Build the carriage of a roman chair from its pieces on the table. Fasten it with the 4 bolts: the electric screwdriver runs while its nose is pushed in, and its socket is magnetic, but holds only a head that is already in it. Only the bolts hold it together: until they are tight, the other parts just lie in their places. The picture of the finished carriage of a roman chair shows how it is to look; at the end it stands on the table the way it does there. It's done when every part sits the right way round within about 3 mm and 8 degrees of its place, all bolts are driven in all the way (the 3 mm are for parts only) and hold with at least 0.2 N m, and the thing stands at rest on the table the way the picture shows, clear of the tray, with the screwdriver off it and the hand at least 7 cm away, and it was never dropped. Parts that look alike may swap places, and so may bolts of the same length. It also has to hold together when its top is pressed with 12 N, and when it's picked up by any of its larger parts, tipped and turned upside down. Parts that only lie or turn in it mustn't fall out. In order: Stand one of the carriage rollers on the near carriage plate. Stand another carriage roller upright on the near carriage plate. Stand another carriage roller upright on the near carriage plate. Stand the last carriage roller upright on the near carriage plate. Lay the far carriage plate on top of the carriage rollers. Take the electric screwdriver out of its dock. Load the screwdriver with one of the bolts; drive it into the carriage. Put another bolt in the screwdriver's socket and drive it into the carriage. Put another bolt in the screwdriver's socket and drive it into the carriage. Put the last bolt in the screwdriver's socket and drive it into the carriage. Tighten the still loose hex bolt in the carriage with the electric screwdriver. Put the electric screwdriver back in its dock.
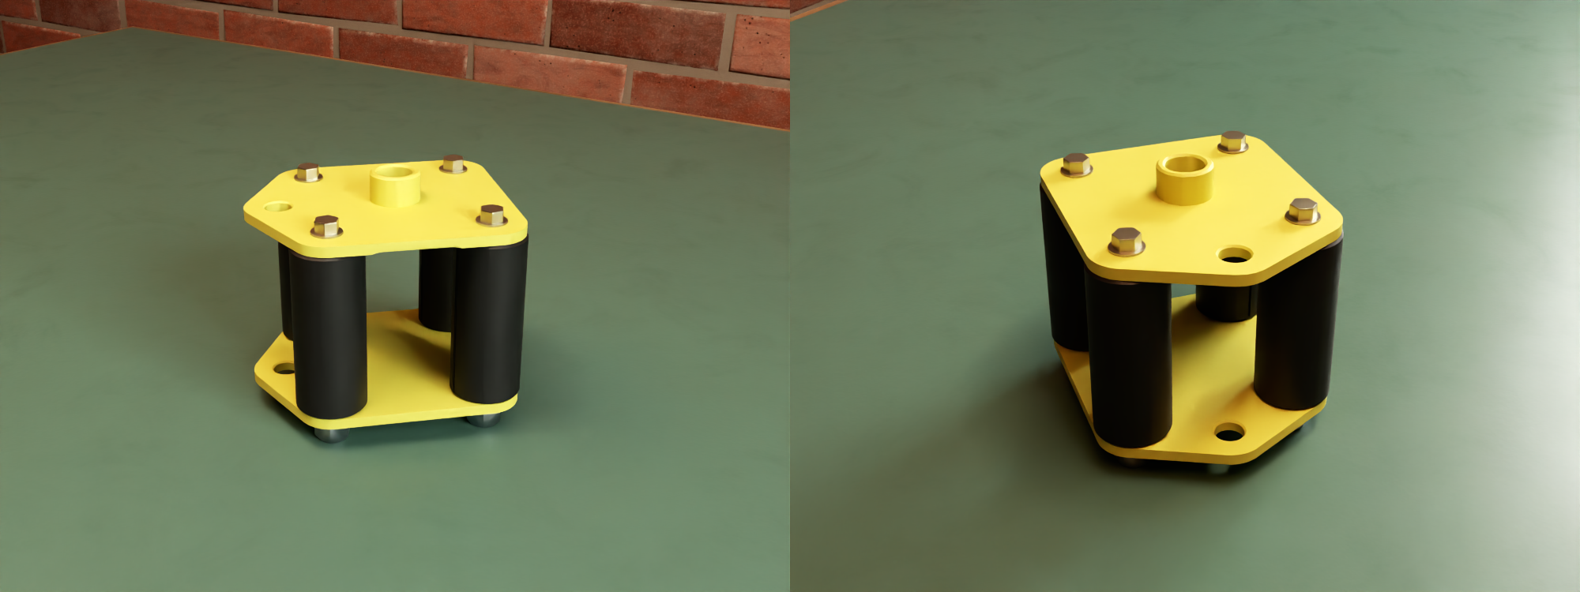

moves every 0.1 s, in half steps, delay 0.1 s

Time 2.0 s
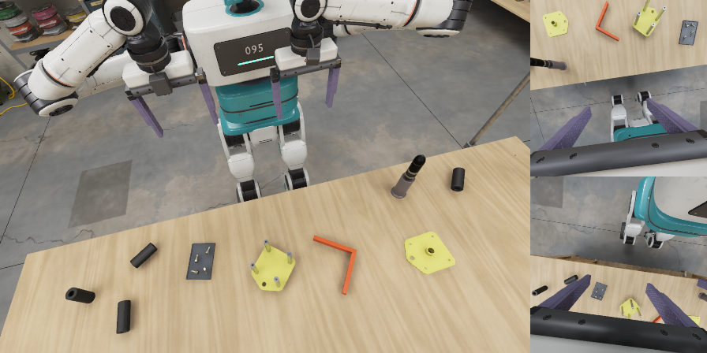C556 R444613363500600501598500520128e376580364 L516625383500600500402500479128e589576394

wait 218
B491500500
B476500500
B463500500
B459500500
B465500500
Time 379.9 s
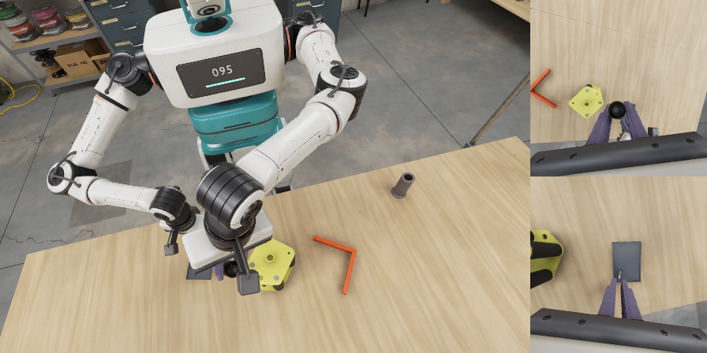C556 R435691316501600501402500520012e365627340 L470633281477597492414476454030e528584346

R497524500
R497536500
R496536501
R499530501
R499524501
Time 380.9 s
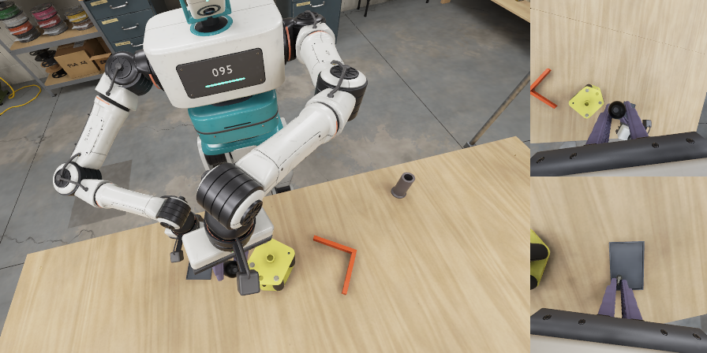C556 R435702315501600501402500520012e365631342 L470633281477597492414476454030e528584346

hold
hold
R500500500500500500489
hold
hold
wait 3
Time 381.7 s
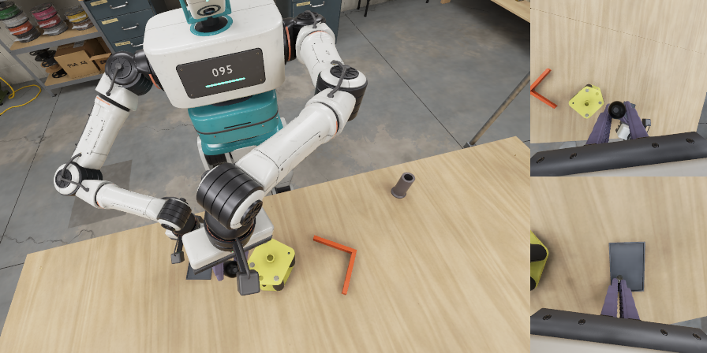C556 R435702315501600501402500520005e365631342 L470633281477597492414476454030e528584346

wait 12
R500498500
R499484501
R500464500499498499500
R509450492492488489500e479474501
R520448481483474477500
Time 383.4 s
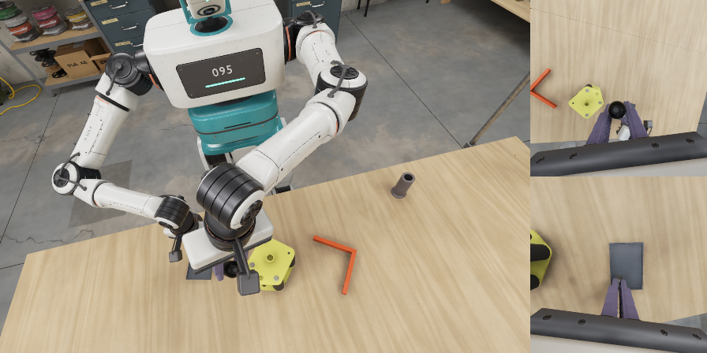C556 R435697315502600499402502518005e363628342 L470633281477597492414476454030e528584346

R526454472475464471500
R529462469470458468500
R530468468465458470500
R530470468462460470500
R529468469458460471500
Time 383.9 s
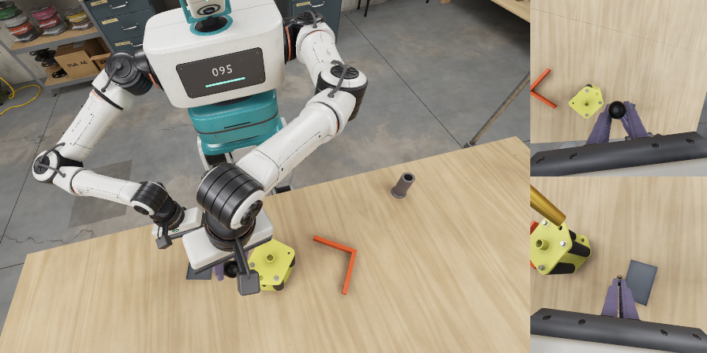C556 R442686307532592479406528479005e350623350 L470633281477597492414476454030e528584346

R529464469455462474500
R526466472457468478500
R525470476459472481500
R525470476459474481500
R523468475455476482500
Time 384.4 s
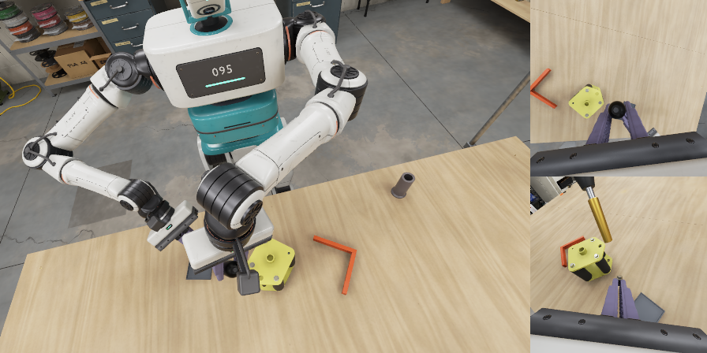C556 R449678299558572462424530442005e343621358 L470633281477597492414476454030e528584346

R523466472451478483500
R525462474448478483500
R520466478452482485500
R514474483463488488500
R509484489476494492500
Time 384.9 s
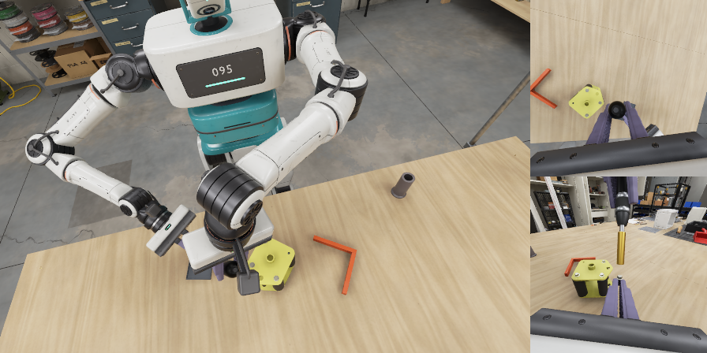C556 R455669292577539449443506418005e341626364 L470633281477597492414476454030e528584346

hold
hold
hold
hold
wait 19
R500496500
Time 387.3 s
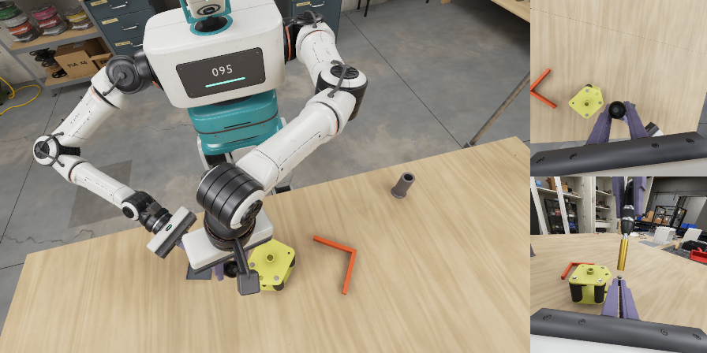C556 R456667291578534448444501417005e341627365 L470633281477597492414476454030e528584346

R501490499
R504486499503500500500e501498499
R504486502
R504488502
R504490499
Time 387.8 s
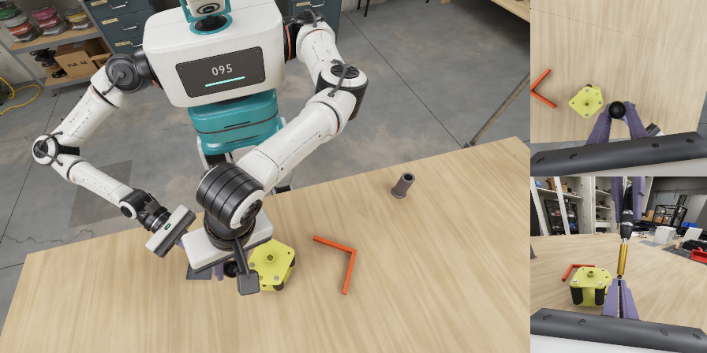C556 R457664290578535448444502417005e342627365 L470633281477597492414476454030e528583346

R503490497
R503490497
R504488496
R507488496
R507488496
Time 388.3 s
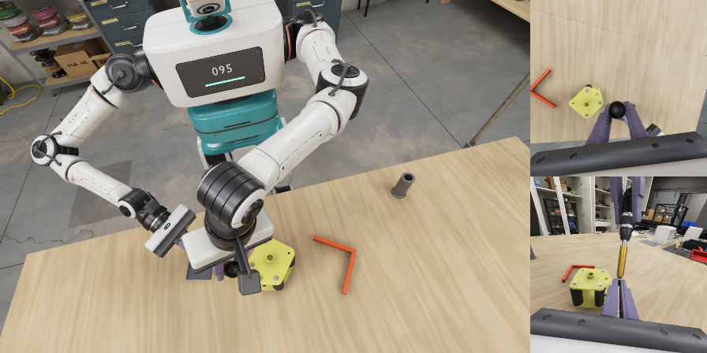C556 R457663290578536448444502417005e342626364 L470632281477597492415476454030e529583346

R509488495
R509490495
R509490495
R507490496501500501500
R506490497505500509500
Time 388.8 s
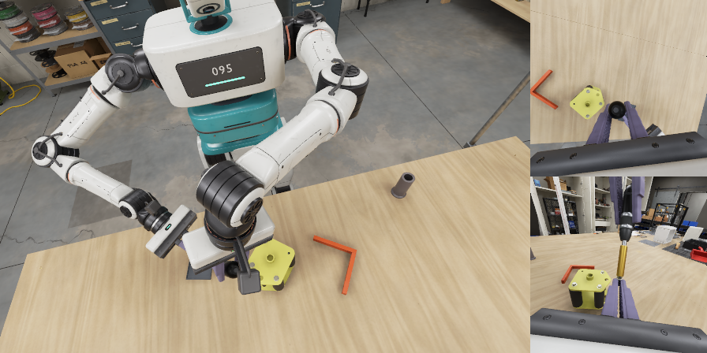C556 R458663289577538449444502417005e343626362 L471632281478597491414476454030e529583346

R504488499508500511500
R501488499508500511500
R501488499505498511500
R503488500505498511500 L494506506
R504488502505500509500
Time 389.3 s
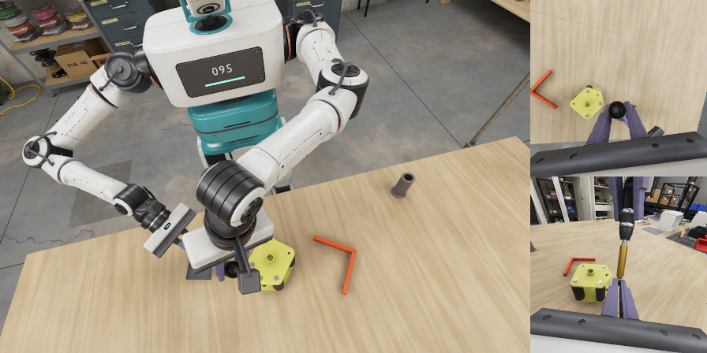C556 R457662290571552453444502417004e344621357 L471632281477597491415476454030e529583346

R504490502504500504500
R504494499501500501500
R503494497
R503494497497500497500
R504496499496500493500
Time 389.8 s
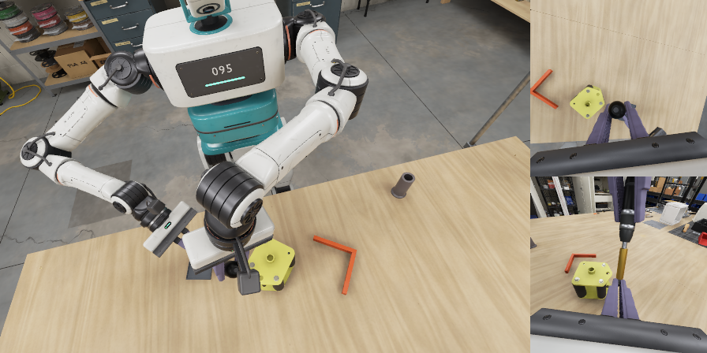C556 R458662290570555454444502417005e344620356 L471632281478597491414476454030e529583346

R504496499496500493500
hold
hold
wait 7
R501496499497500497515
R500498500
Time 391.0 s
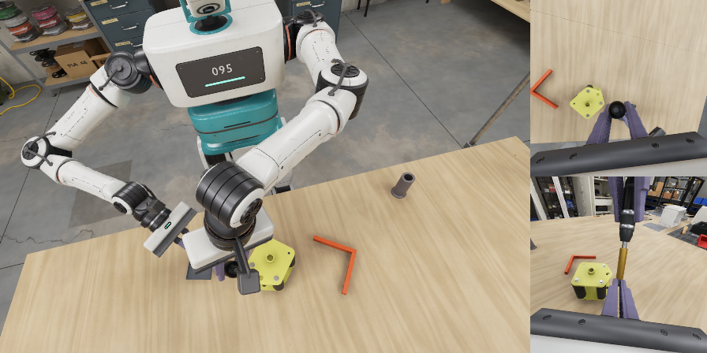C556 R458662290571553453444502417005e344621357 L471632281478597491414476454030e528583346

hold
hold
hold
R501498501
hold
hold
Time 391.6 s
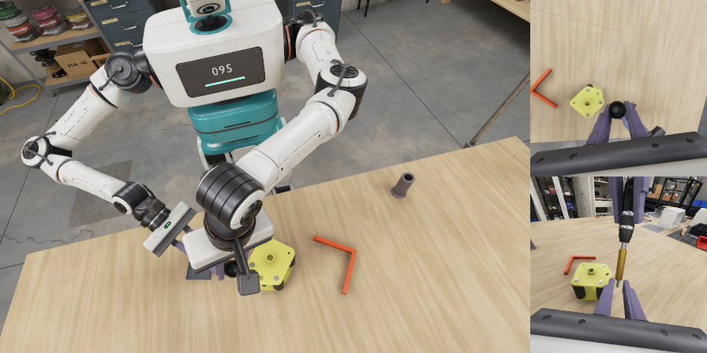C556 R458662290571552453444502417020e344621357 L470633281477597492414476454030e528583346

hold
hold
hold
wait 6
R494496503 L503492503
R480484514 L508476506499500499500
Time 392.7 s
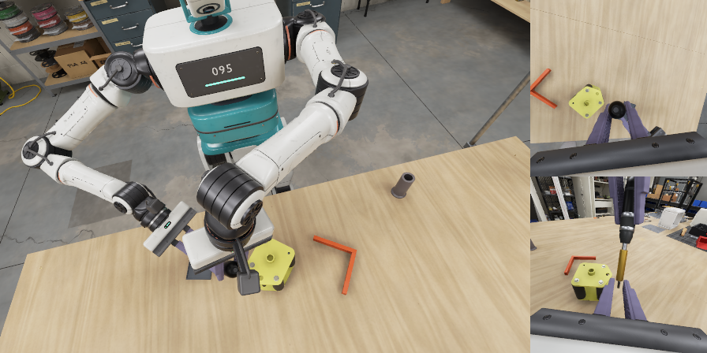C556 R457662290571552453444502417020e344621357 L470633281477597492414476454030e529583346

R464474523503500503500 L524470513496500490500
R451470527508500511500 L547492532491498473500
R446474524514500520500 L566514545485498459500
R444484523521500530500 L571514548484498457500
R442490520527498540500 L567512547487498460500
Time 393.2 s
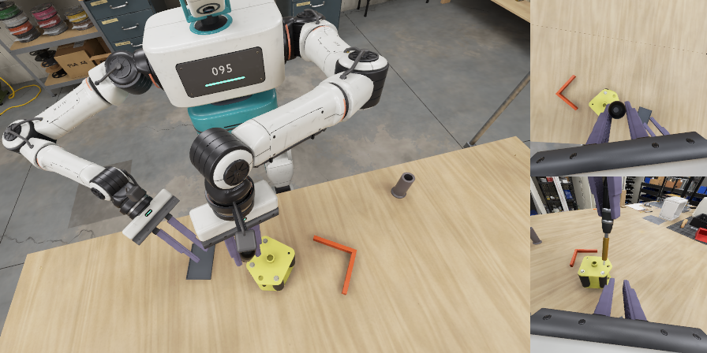C556 R444655297563566458443502418020e337610362 L483632290503598480411494455030e539578349

R436490523533498549500 L560520539489498463500
R434488524533498552500e532478444 L550530532491498467500
R440486521530500546500 L536536526493500476500e508498503
R442486520529500544500 L522534520496500484500
R440486521529500544500 L510518510
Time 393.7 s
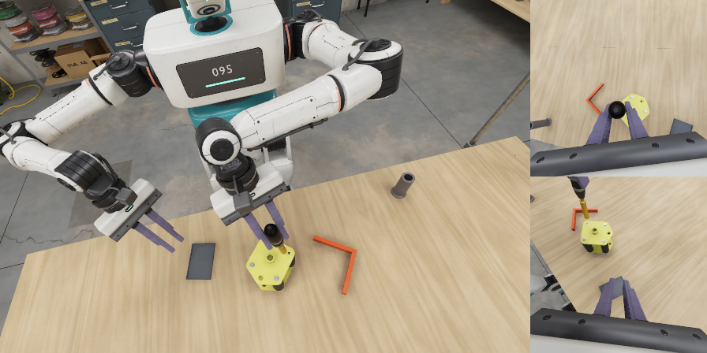C556 R427652303529594482443502418020e344603350 L495639298529591472412513454030e543576350

R440484521527500543500
R449484519525500537500 L500498500500500500500
R464490515519500529500
R484496507510500516500
R496498501
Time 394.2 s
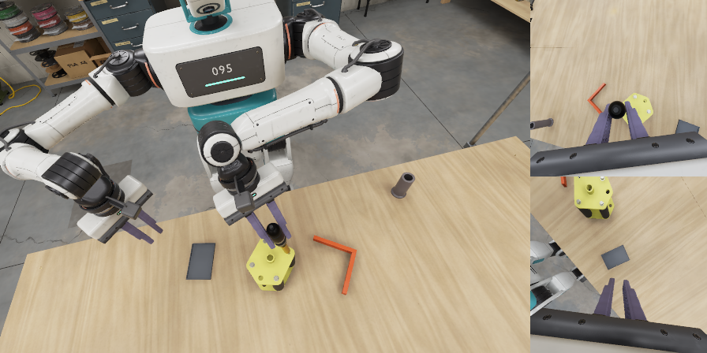C556 R416648307501600501443501418020e352600341 L496640298529591472413514453030e543576350

hold
R500500500
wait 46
L500502500
L500506500
L501508501
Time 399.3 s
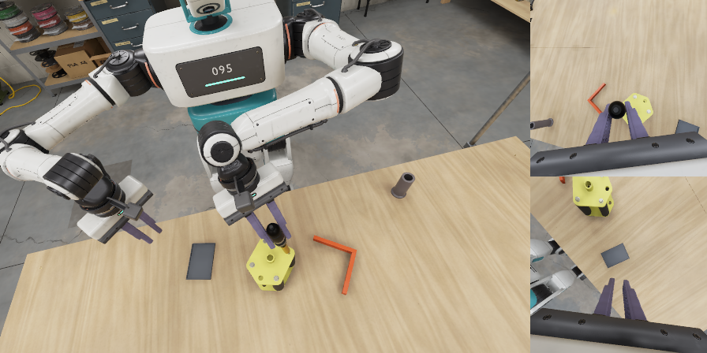C556 R416648307501600501443501418020e352600341 L496641298529591472413514454030e543577350

L499508501
L499508501
L500510500
L500508500
L500506500
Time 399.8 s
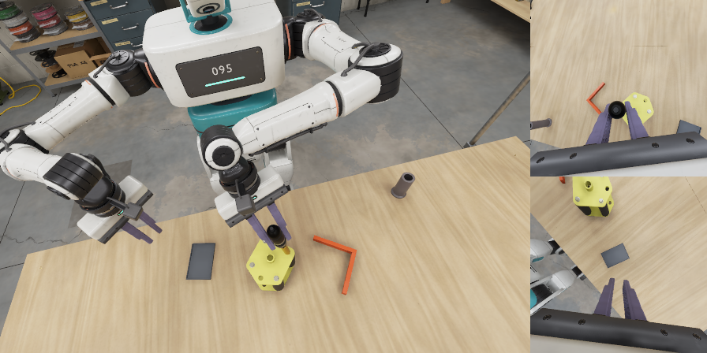C556 R416648307501600501443501418020e352600341 L496644299529591472413514454030e544578350

L501506501
L503508503
L503510503
L506510503501500501500
L507510504500500503500
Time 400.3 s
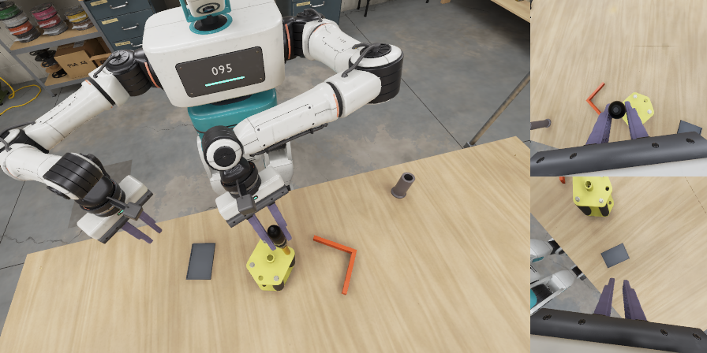C556 R416648307501600501443501418020e352600341 L496644299529591471413513453030e544578350

L508510506500500506500
L510504504496500507500
L507496504496498507500
L507498504497498506500
L507500504497500506500
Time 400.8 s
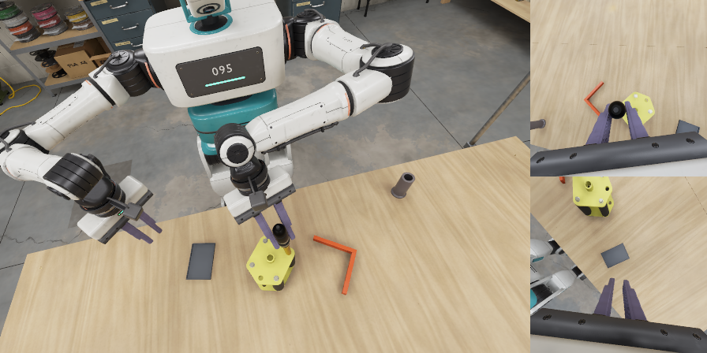C556 R416648307501600501443501418020e352600341 L498646300524592469412507453030e551579352

L507500504496500507500
L508498506496500507500
L507500504497500506500
L506502503498500504500
L501504501
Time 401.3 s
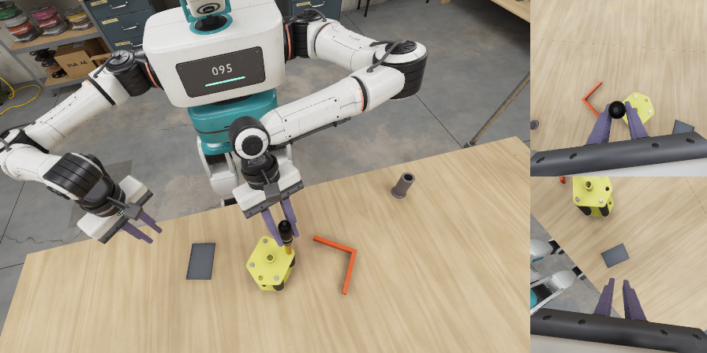C556 R416648307501600501443501418020e352600341 L500646301519592466412500453030e556580354

L500504500
L500506500
L501508501
L501510501
hold
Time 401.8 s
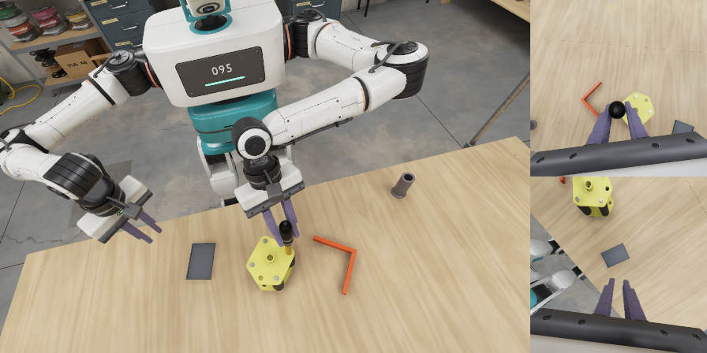C556 R416648307501600501443501418020e352600341 L500647301518592466412500453030e557581354

L501508499
L501510499
hold
L501510501
hold
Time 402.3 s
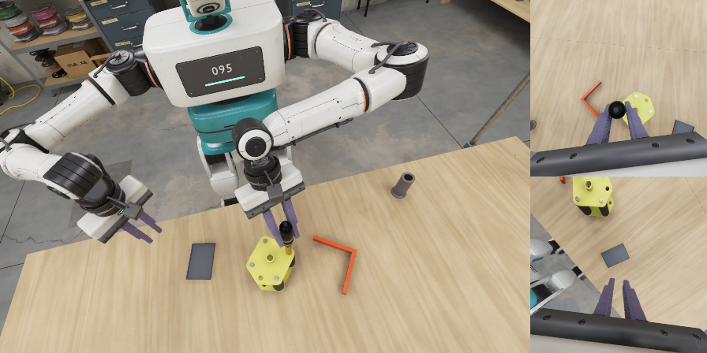C556 R416648307501600501443501418020e352600341 L500647301518592466412500453030e557581354

hold
L501510499
hold
L500510500
L501510501
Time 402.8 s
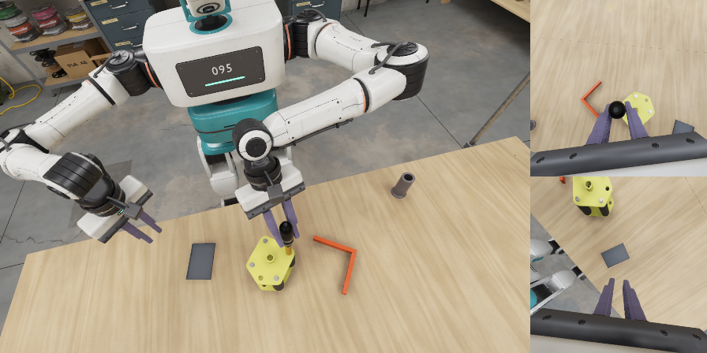C556 R416648307501600501443501418020e352600341 L500648301518592466412500453030e556581354

L501510501
hold
L503510500
L501512501
hold
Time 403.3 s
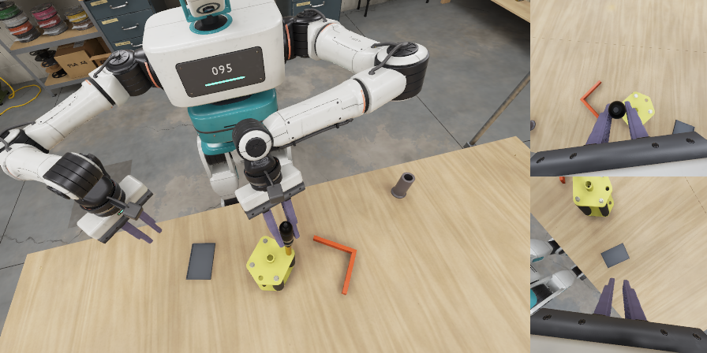C556 R416648307501600501443501418020e352600341 L500648301518592466412500453030e557581354

hold
L500510500
L500512500
hold
hold
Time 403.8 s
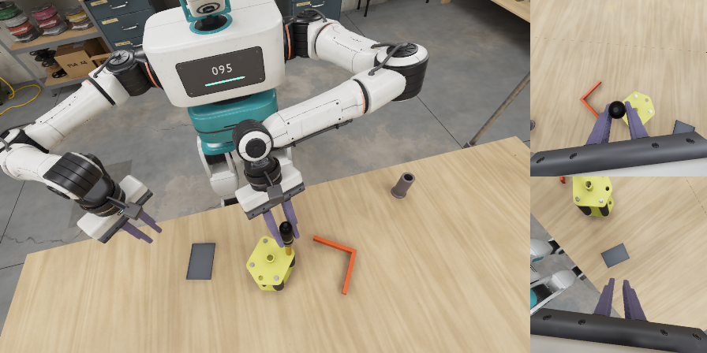C556 R416648307501600501443501418020e352600341 L500648301518592466412500453030e557582354

L501512501
hold
hold
hold
hold
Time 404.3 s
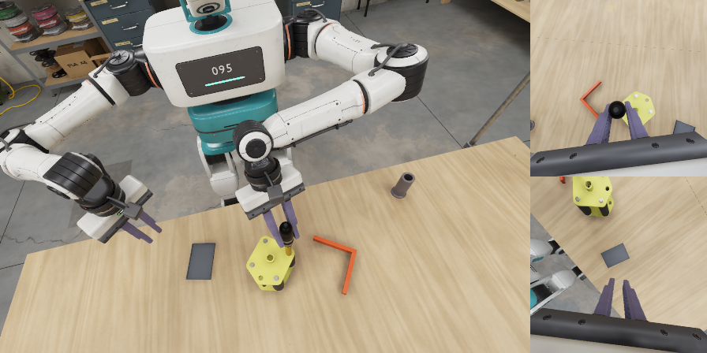C556 R416648307501600501443501418020e352600341 L500649301518592465412500453030e557582354

hold
L500510500
hold
hold
hold
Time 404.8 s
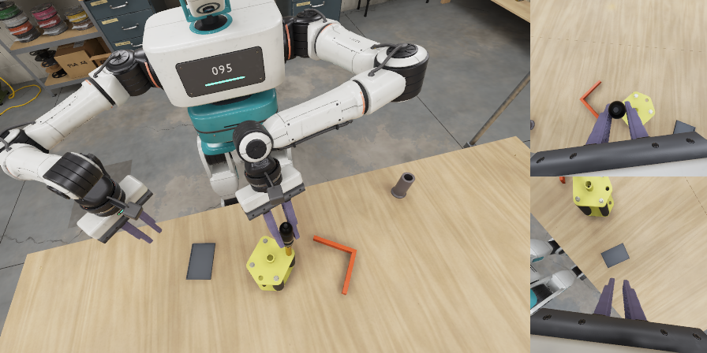C556 R416648307501600501443501418020e352600341 L500649301518592466412500453030e557582354

hold
hold
hold
hold
hold
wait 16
